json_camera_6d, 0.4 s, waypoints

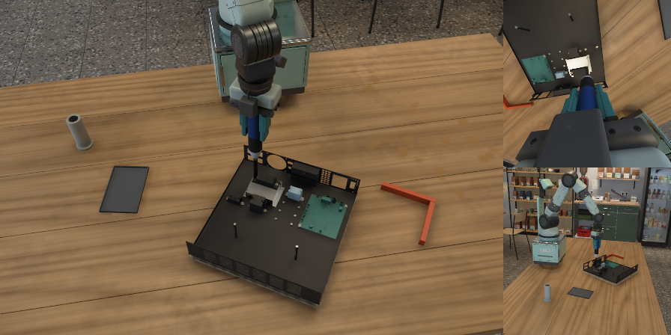R 8 -80 952, 0 66 75, -92 -30 26, 32. Camera 892, -2 -64 -76
{"arm": {"position": [0.008, -0.080, 0.952], "rotation": [-0.399, 0.685, -0.610, -0.917, -0.298, 0.265], "gripper": 0.032}}

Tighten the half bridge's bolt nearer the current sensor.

{"arm": {"position": [0.008, -0.080, 0.954], "rotation": [-0.397, 0.687, -0.609, -0.918, -0.294, 0.267], "gripper": 0.022}}
